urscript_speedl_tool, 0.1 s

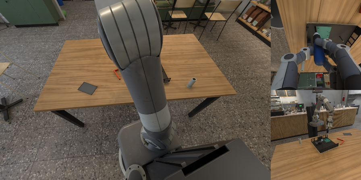R 18 573 568, 29 95 15, -22 -8 97, 25, tips 0 -17 175, 30 5 173, 0 31 180, -30 6 174. Base. Head -22 57. Camera 781, 0 84 55, 100 0 0

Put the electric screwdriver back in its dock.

speedl(in_tool([0.006, 0.004, 0.001, 0.00, 0.00, 0.00]), a=5)
rq_move(238)
set_thumb([0.000, 0.000, 0.000])
set_index([0.000, 0.000, 0.000])
set_middle([0.000, 0.000, 0.000])
set_ring([0.000, 0.000, 0.000])
set_base([0.000, 0.000, 0.00])
set_head([0.00, 0.00])
